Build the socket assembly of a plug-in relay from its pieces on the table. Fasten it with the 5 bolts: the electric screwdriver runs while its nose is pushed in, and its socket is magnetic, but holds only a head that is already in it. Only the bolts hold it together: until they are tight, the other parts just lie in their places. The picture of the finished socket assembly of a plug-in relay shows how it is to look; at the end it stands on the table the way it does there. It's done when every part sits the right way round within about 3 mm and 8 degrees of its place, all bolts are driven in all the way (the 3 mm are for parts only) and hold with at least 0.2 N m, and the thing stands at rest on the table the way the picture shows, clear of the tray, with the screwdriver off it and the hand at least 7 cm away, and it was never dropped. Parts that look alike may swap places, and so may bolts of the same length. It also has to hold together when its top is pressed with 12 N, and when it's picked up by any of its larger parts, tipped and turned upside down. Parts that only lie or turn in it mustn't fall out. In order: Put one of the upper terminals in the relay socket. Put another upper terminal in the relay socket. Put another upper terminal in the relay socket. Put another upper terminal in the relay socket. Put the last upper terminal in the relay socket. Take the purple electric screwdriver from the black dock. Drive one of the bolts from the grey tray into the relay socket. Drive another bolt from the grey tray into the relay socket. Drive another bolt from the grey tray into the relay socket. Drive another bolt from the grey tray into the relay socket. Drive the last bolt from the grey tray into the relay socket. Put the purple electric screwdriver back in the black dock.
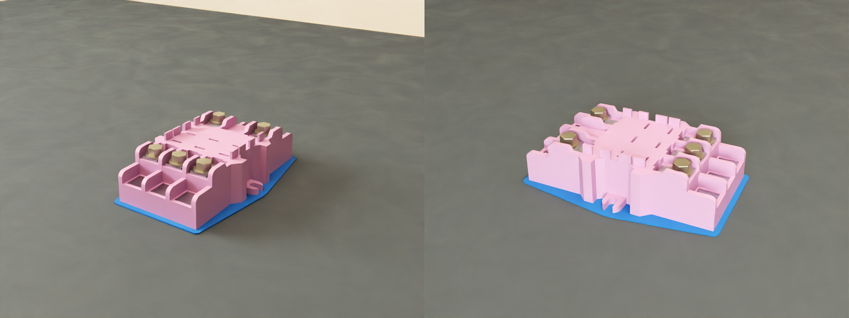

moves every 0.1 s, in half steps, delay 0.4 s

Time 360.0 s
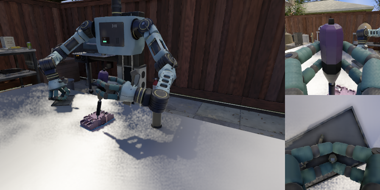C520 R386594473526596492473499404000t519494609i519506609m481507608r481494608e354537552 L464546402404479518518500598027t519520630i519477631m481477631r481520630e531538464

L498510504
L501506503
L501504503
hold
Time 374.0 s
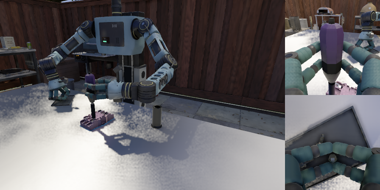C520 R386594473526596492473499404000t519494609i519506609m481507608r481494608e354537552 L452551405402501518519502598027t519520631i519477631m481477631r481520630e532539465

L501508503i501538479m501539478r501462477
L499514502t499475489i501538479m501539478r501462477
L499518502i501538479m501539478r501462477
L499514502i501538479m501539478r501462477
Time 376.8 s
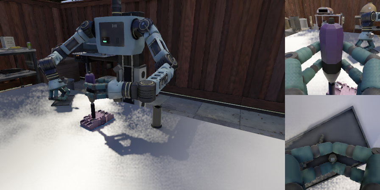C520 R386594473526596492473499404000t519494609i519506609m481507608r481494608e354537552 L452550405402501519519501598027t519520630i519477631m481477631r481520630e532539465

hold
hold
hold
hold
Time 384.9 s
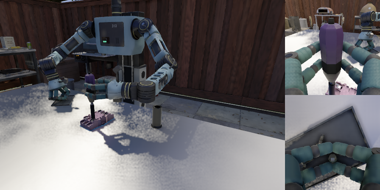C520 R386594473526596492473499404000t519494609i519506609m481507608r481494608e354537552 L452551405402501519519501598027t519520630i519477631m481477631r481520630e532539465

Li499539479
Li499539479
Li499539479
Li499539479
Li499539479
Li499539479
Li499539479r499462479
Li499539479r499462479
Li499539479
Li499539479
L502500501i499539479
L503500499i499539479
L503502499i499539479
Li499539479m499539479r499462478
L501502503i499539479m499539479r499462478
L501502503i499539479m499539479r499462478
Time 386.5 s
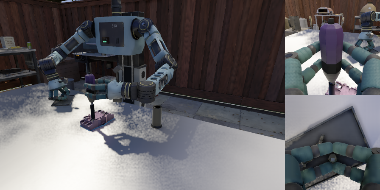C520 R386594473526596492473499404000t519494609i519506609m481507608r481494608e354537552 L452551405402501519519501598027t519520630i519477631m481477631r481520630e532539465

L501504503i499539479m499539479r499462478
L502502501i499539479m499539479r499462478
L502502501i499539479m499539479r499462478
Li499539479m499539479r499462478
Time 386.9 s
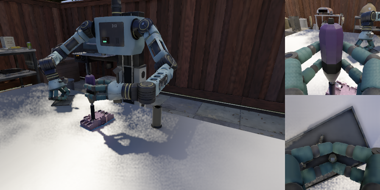C520 R386594473526596492473499404000t519494609i519506609m481507608r481494608e354537552 L452552405402501519519501598027t519520630i519477631m481477631r481521630e532540465

Li499539479m499539479r499462478
Li499539479m499539479r499462478
Li499539479m499539479r499462478
Li499539479m499539479r499462478
Li499539479m499539479r499462478
Li499539479m499539479r499462478
Li499539479m499539479r499462478
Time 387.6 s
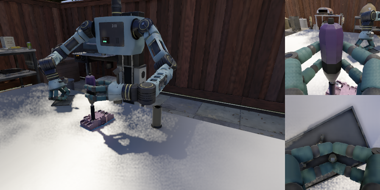C520 R386594473526596492473499404000t519494609i519506609m481507608r481494608e354537552 L452552405402501519519501598027t519520630i519477631m481477631r481521630e531540465

Li499539479m499539479r499462478
Li499539479m499539479r499462478
Li499539479m499539479r499462478
Li499539479m499539479r499462478
Li499539479m499539479r499462478
Li499539479m499539479r499462478
Li499539479m499539479r499462478
Li499539479m499539479r499462478
Li499539479m499539479r499462478
Li499539479m499539479r499462478
Li499539479m499539479r499462478
Li499539479m499539479r499462478
Li499539479m499539479r499462478
Li499539479m499539479r499462478
Li499539479m499539479r499462478
Li499539479m499539479r499462478
Li499539479m499539479r499462478
Li499539479m499539479r499462478
Li499539479m499539479r499462478
Li499539479m499539479r499462478
Li499539479m499539479r499462478
Li499539479m499539479r499462478
Li499539479m499539479r499462478
Li499539479m499539479r499462478
L500500500i499539479m499539479r499462478
L498498499i499539479m499539479r499462478
Li499539479m499539479r499462478
L498498499i499539479m499539479r499462478
Li499539479m499538479r499462478
L501500503t500475488i499539479m499538479r499462478
L504500505i499539479m499538479r499462478
Li499539479m499538479r499462478
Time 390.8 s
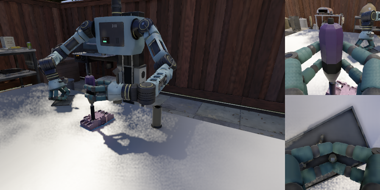C520 R386594473526596492473499404000t519494609i519506609m481507608r481494608e354537552 L452552405402501519519501598027t519520630i519477631m481477631r481521631e531540465

L505500503i499539479m499539479r499462478
Li499539479m499539479r499462478
Li499539479m499539479r499462478
Li499539479m499539479r499462478
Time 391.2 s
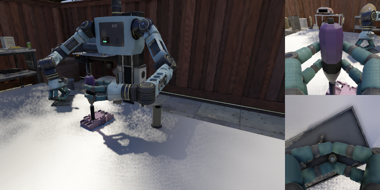C520 R386594473526596492473499404000t519494609i519506609m481507608r481494608e354537552 L452552405402501519519501598027t519520630i519477631m481477631r481521630e531540465

Li499539479m499539479r499462478
Li499539479m499539479r499462478
Li499539479m499539479r499462478
Li499539479m499539479r499462478
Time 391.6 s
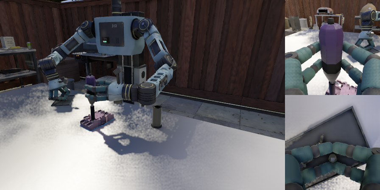C520 R386594473526596492473499404000t519494609i519506609m481507608r481494608e354537552 L453552405402501519519501598027t519520630i519477631m481477631r481521630e531540465

Li499539479m499539478r499462478
Li499539479m499539478r499462478
Li499539479m499539478r499462478
Li499539479m499539478r499462478
Li499539479m499539478r499462478
Li499539479m499539478r499462478
Li499539479m499539478r499462478
Li499539479m499539478r499462478
Li499539479m499539478r499462478
Li499539479m499539478r499462478
Li499539479m499539478r499462478
Li499539479m499539478r499462478
Li499539479m499539478r499462478
Li499539479m499539478r499462478
Li499539479m499539478r499462478
Li499539479m499539478r499462478
Li499539479m499539478r499462478
Li499539479m499539478r499462478
Lt500475489i499539479m499539478r499462478
Li499539479m499539478r499462477
Li499539479m499539478r499462477
Li499539479m499539478r499462478
Li499539479m499539478r499462478
L501500503i499539479m499539478r499462477
L501506503i499539479m499539478r499462477
L501512503i499539479m499539478r499462477
L502514501i499539479m499539478r499462478
Li499539479m499539478r499462478
Li499539479m499539478r499462477
Li499539479m499539478r499462477
L501506503i499539479m499538478r499461477
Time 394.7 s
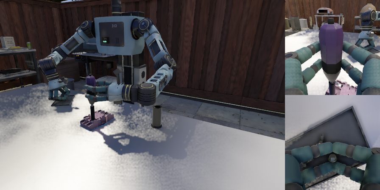C520 R386594473526596492473499404000t519494609i519506609m481507608r481494608e354537552 L453553405402500519519501598027t519520630i519477631m481477631r481521630e531540465

Li499538480m499538479r499461476
Li499538480m499538479r499461477
L502508501i499538480m499538479r499461477
Li499538480m499538479r499461477
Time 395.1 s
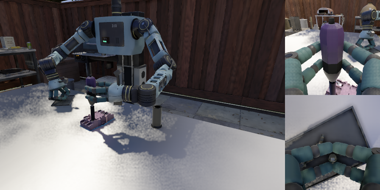C520 R386594473526596492473499404000t519494609i519506609m481507608r481494608e354537552 L452553405402500518518501598027t519520630i519477631m481478630r481521631e530540465

Li499538480m499538479r499461477
Li499538480m499538479r499461477
L501506503i499538480m499538479
Li499538480m499538479
L501508503i499538480m499538479
L502508501i499538480m499538479
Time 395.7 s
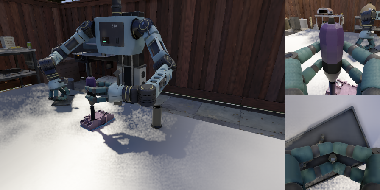C520 R386594473526596492473499404000t519494609i519506609m481507608r481494608e354537552 L452553405402500519519502598027t519520630i519477631m481478631r481521631e530540465

Li499538480m499538479
hold
L501506503
hold
hold
L502508501
Lr500461476
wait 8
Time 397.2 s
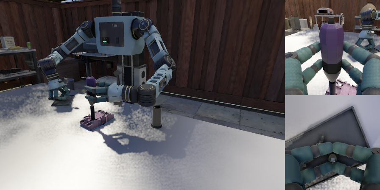C520 R386594473526596492473499404000t519494609i519506609m481507608r481494608e354537552 L452553405402500519519502598027t519520630i519477631m481478631r481521631e530540465

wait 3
Le433550526
hold
L504510502
hold
L501506503499500497500t499474488
L502506501
hold
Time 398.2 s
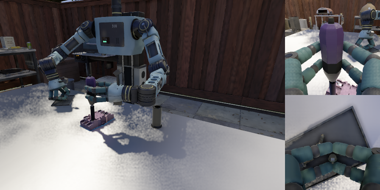C520 R385594473526596492473499404000t519494609i519506609m481507608r481494608e354537552 L452554405402500519519502598027t519520630i519477631m481478631r481521631e523545467

hold
hold
hold
hold
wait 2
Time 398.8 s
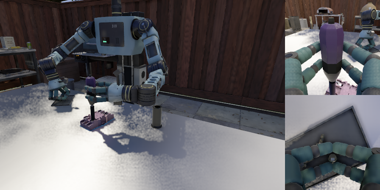C520 R386594473526596492473499404000t519494609i519506609m481507608r481494608e354537552 L452553405402501519519502598027t519520630i519477631m481478631r481521631e522546468

hold
hold
hold
hold
hold
hold
hold
Lt500474488
hold
hold
hold
hold
hold
hold
L502508501
hold
hold
Lr500460475
hold
hold
hold
hold
hold
hold
hold
hold
hold
hold
hold
hold
Lm500538480
hold
hold
hold
hold
Lm500538479
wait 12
Le457516509
hold
hold
L501506503
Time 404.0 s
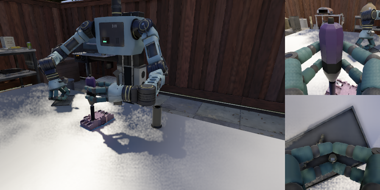C520 R386594473526596492473499404000t519494609i519506609m481507608r481494608e354537552 L452554405402501519519502598027t519520630i519477631m481477631r481521631e522546468

hold
hold
hold
hold
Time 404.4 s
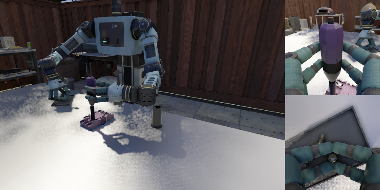C520 R385594473526596492473499404000t519494609i519506609m481507608r481494608e354537552 L452554405402501518518502598027t519520630i519477631m481477631r481521631e516548469

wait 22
L502508501
hold
hold
hold
hold
hold
hold
L502506501
hold
L504508502m501538479
Lm501538479
Lm501538479
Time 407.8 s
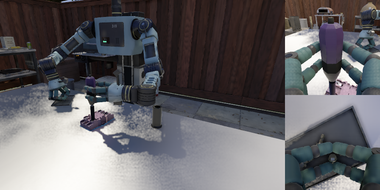C520 R386594473526596492473499404000t519494609i519506609m481507608r481494608e354537552 L452554405402501519519502598027t519520630i519477631m481477631r481521631e516548469

L502506501m501538479
Lm501538479
L502508501m501538479
Lm501538479
Lm501538479
Lm501538479
Lm501538479
Lm501538479
L502506501m501538479
Lm501538479
Lm501538479
L504508502m501538479r501460474
Lm501538479r501460474
Lm501538479r501460474
Li501538481r501460475
L502506501i501538481r501460475
Li501538480m501538479
Li501538480m501538479
Li501538480m501538479r501460474
Li501538480m501538479r501460474
Li501538480m501538479r501460474e477504502
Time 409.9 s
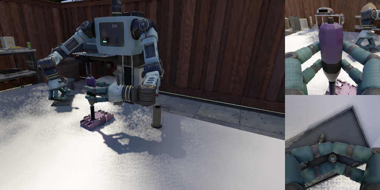C520 R385594473526596492473499404000t519494609i519506609m481507608r481494608e354537552 L452554405402501518518502598027t519520630i519476631m481477631r481521630e516548469

Li501538480m501538479
Li501538480m501538479r501460474
Lt499475489i501538480m501538479r501461475
Li501538480m501538479r501461475
Li501538480m501538479r501461475
Li501538480m501538479r501461475
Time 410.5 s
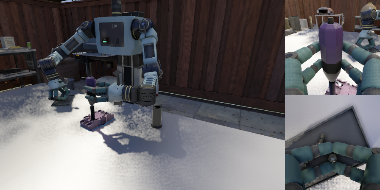C520 R385594473526596492473499404000t519494609i519506609m481507608r481494608e354537552 L452554405402501518519502598027t519520630i519476631m481477631r481520630e514549470

Li501538480m501538479r501461475
Li501538480m501538479r501461475
Li501538480m501538479r501461475
Li501538480m501538479r501461475
Li501538480m501538479r501461475
Li501538480m501538479r501461475
Li501538480m501538479r501461475
Li501538480m501538479r501461475
Li501538480m501538479r501461475
Li501538480m501538479r501461475
Li501538480m501538479r501461475
Li501538480m501538479r501461475
Li501538480m501538479r501461475
Li501538480m501538479r501461475
Li501538480m501538479r501461475
Li501538480m501538479r501461475
Li501538480m501538479r501461475
Li501538480m501538479r501461475
Li501538480m501538479r501461475
Li501538480m501538479r501461475
Li501538480m501538479r501461475
Li501538480m501538479r501461475
Li501538480m501538479r501461475
Li501538480m501538479r501461475
L502508501i501538480m501538479r501461475
Li501538480m501538479r501461475
L502506501i501539480m501538479
Li501538480m501538479
Li501538480m501538479
Li501538480m501538479
Li501539480m501538479
Li501539480m501538479
Li501538480m501538479
Li501538480m501538479
L502508501i501538480m501538479
hold
L502506501
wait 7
L502508501
hold
L502506501
hold
hold
hold
hold
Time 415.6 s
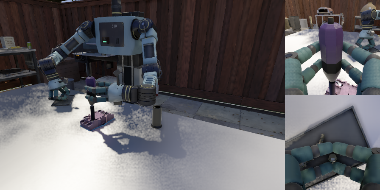C520 R385594473526596492473499404000t519494609i519506609m481507608r481494608e354537552 L452553405402501519519502598027t519520630i519476631m481477631r481520630e513549470

hold
hold
hold
hold
Le487500500
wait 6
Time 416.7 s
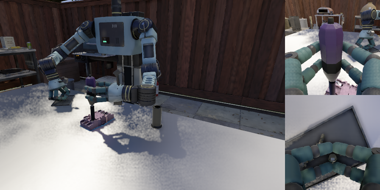C520 R385594473526596492473499404000t519494609i519506609m481507608r481494608e354537552 L452553405402501519519502598027t519520630i519476631m481477631r481520630e512549470

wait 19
Lt500476489
hold
hold
L502508501
hold
hold
hold
L502506501
hold
hold
L502508501
hold
hold
hold
L502506501
hold
L502508501
hold
hold
L502506501
hold
L502508501
hold
hold
hold
L502506501
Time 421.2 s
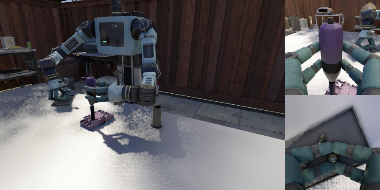C520 R385594473526596492473499404000t519494609i519506609m481507608r481494608e354537552 L452554405402501519519502598027t519520630i519476631m481477631r481520630e511549470

hold
L502508501
hold
hold
hold
hold
Lr500460474
hold
hold
hold
hold
hold
hold
hold
hold
hold
Lt499476490
hold
hold
hold
hold
hold
hold
hold
hold
hold
hold
hold
Lt500476490
Li500539480
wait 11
L502506501
hold
L502508501
hold
hold
hold
hold
hold
L502506501
hold
L502508501
hold
Lm501539479
hold
hold
L502506501
Li501539480
L502508501i501539480
Li501539480
Li501539480
Li501539480
Li501539480
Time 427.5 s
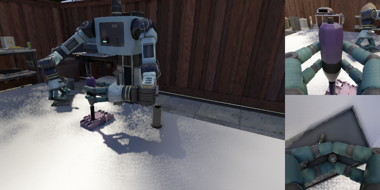C520 R385594473526596492473499404000t519494609i519506609m481507608r481494608e354537552 L452554405402501519519502598027t519520630i519476631m481477631r481520630e511549470

L502506501i501539480
Li501539480
L502508501m501539478
Lm501539478
Lm501539478
Li501539480
Li501539480
Li501539480
Lm501539478e488502501
Lm501539478
Lm501539478
Lm501539478
Lm501539478
Lm501539478
Lm501539478
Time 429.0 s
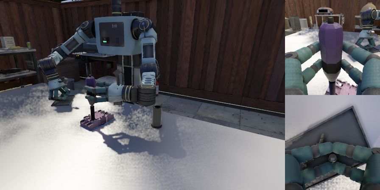C520 R385594473526596492473499404000t519494609i519506609m481507608r481494608e354537552 L452554405402501518518502598027t519520630i519476631m481477631r481520630e510549470

Lm501539478
Lm501539478
Li501539479m501539478
Li501539479m501539478r501461474
Lm501539478r501461474
Lm501539478r501461474
Lm501539478r501461474
Lm501539478r501461474
Lm501539478
Lm501539478
Lm501539478
Lm501539478
Li501539479m501539478
Li501539479m501539478
Li501539479m501539478
Li501539479m501539478
Li501539479m501539478
Li501539479m501539478
Li501539479m501539478
Li501539479m501539478
L502506501i501539479m501539478
Li501539479m501539478
Li501539479m501539478
L502508501i501539479m501539478
Li501539479m501539478
Li501539479m501539478
L502506501i501539479m501539478
Li501539479m501539478
Li501539479m501539478
L502508501i501539479m501539478
Li501539479m501539478
Li501539479m501539478
L502506501i501539479m501539478
Li501539479m501539478
Li501539479m501539478
L502508501i501539479m501539478
Li501539479m501539478
Li501539479m501539478
L502506501i501539479m501539478
Li501539479m501539478
Li501539479m501539478
L502508501i501539479m501539478r501461474
Li501539479m501539478r501461474
Li501539479m501539478r501461474
L502506501i501539479m501539478r501461475
Li501539479m501539478r501461475
Li501539479m501539478r501461475
Li501539479m501539478r501461474
Li501539479m501539478r501461475
Li501539479m501539478r501461475
Li501539479m501539478r501461475
Li501539479m501539478r501461475
Li501539479m501539478r501461475
Li501539479m501539478r501461475
Li501539479m501539478r501461475
Li501539479m501539478r501461475
Li501539479m501539478r501461475
Li501539479m501539478r501461475
Li501539479m501539478r501461475
Li501539479m501539478r501461475
Li501539479m501539478r501461475
Li501539479m501539478r501461475
Li501539479m501539478r501461475
Li501539479m501539478r501461475
Li501539479m501539478r501461475
Li501539479m501539478r501461475
Li501539479m501539478r501461475
Li501539479m501539478r501461475
Li501539479m501539478r501461475
Li501539479m501539478r501461475
Li501539479m501539478r501461475
Li501539479m501539478r501461475
Li501539479m501539478r501461475
Li501539479m501539478r501461475
Li501539479m501539478r501461475
Li501539479m501539478r501461475
Li501539479m501539478r501461475
Lt499477491i501539479m501539478r501461475
Li501539479m501539478r501461475
Li501539479m501539478r501461475
L502508501i501539479m501539478r501461475
Li501539479m501539478r501461475
Li501539479m501539478r501461475
Li501539479m501539478r501461475
Li501539479m501539478r501461475
Li501539479m501539478r501461475
Li501539479m501539478r501461475
